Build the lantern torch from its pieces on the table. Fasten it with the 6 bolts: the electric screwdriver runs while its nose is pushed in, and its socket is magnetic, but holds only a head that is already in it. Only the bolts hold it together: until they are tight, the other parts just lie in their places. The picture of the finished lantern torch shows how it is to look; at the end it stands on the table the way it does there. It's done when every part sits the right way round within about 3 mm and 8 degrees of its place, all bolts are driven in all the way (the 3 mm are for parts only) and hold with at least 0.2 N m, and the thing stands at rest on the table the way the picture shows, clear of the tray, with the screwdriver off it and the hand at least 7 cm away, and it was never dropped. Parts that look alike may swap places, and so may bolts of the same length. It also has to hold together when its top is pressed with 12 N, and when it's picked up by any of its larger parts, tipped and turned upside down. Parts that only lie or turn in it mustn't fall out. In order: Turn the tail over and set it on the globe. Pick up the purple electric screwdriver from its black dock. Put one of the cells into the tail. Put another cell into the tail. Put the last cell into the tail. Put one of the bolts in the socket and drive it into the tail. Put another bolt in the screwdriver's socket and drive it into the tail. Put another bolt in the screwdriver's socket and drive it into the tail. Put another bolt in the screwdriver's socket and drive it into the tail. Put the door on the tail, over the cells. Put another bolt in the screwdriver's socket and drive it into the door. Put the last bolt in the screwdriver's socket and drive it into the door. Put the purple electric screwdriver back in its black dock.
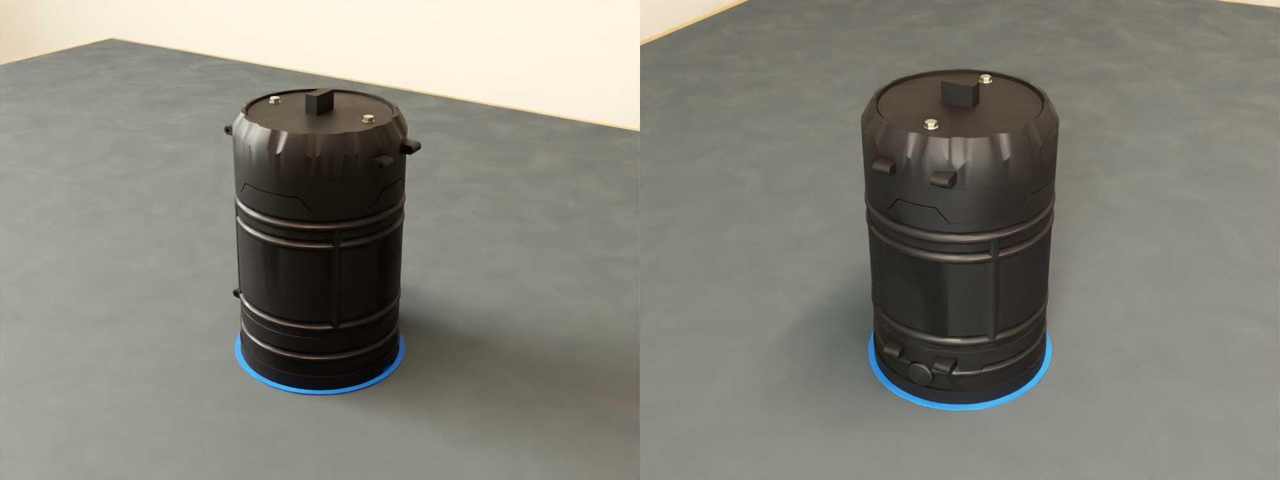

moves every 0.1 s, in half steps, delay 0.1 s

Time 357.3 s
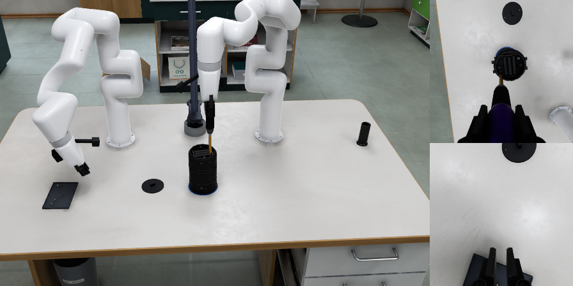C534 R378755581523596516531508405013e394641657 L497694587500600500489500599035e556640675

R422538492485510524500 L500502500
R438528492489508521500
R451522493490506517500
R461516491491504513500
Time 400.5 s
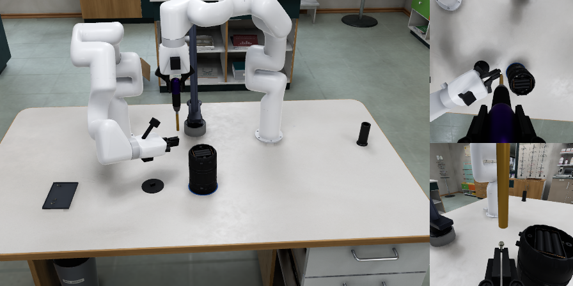C534 R464736603582518555555500417002e403647641 L467682605500600500599500514035e549642667

hold
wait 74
L500500500
L500510502
L499518504
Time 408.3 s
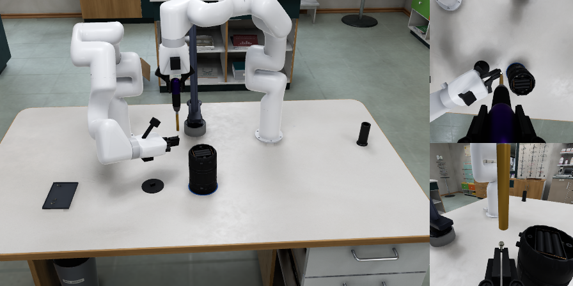C534 R464736603582518555555500417002e403647641 L467682605500600500599500514035e549642668

L499518502
L500512500
L502510500
L500508500
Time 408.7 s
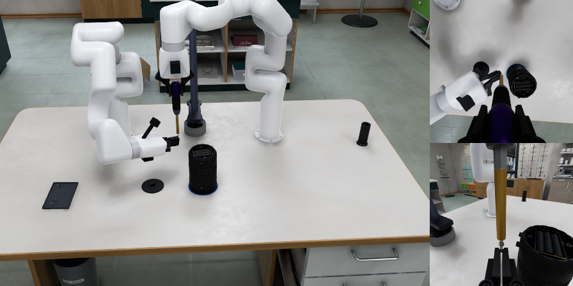C534 R464736603582518555555500417002e403647641 L467686606500600500599500514035e550642669

L500506500
L500504500500496500500
L500502500500472500500
L500500500500446500500
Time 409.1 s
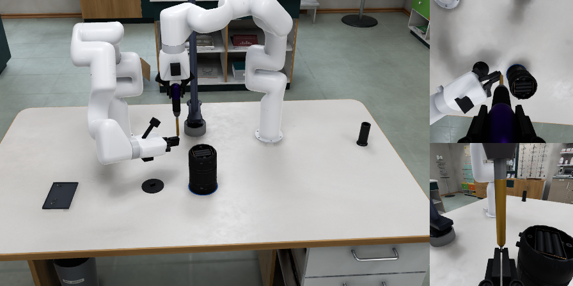C534 R464736603582518555555500417002e403647641 L467687606500600500597500523035e550642669

L500500500500426500500
L498500500500412498500
L498500499500408498500
L498500499500404500500
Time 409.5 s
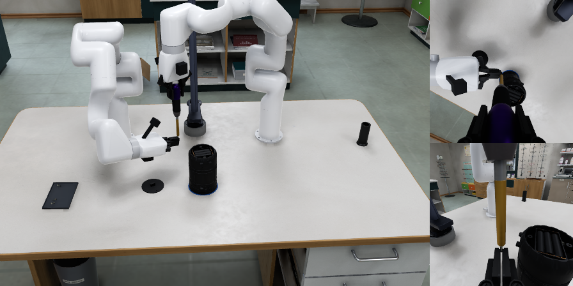C534 R464736603582518555556500417002e403647641 L467687606500600500567500574035e550642669

L501500498500406500500
L500500498500408500500
L500500500500418500500
L500500498500432500500
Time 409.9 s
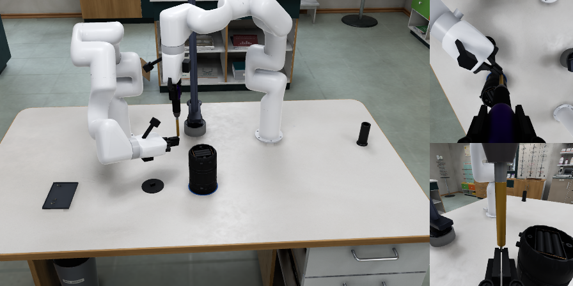C534 R464736603582518555555500417001e403647641 L467688605500600500507500600035e550642669

L500500498500460500500
hold
hold
hold
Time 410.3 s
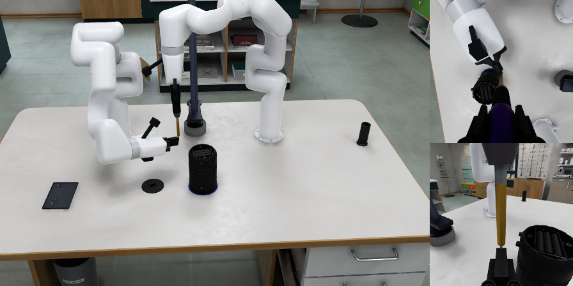C534 R464736603582518554555500417000e403647641 L467688605501600501490500599035e549642668

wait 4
R502500500500500500514
R502500500500500500503
hold
hold
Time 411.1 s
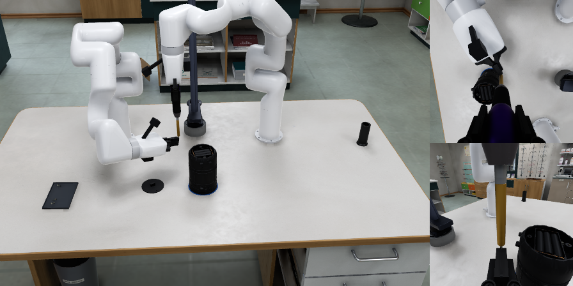C534 R465736603582518555556500417010e403647640 L466688605500600500490500599035e550642669

hold
hold
hold
hold
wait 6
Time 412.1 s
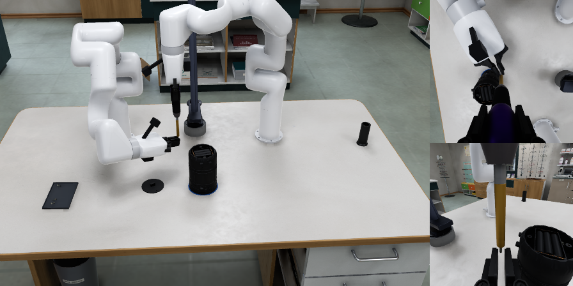C534 R465736603582518554555500417008e403647640 L467688605500600500490500599035e550642669

hold
hold
hold
hold
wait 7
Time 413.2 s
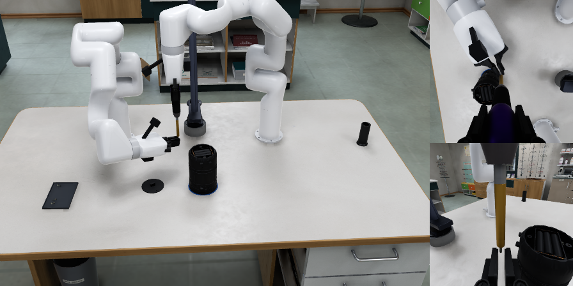C534 R465736603582518554555500417008e403647640 L467688605500600500490500599035e550642669

hold
hold
hold
hold
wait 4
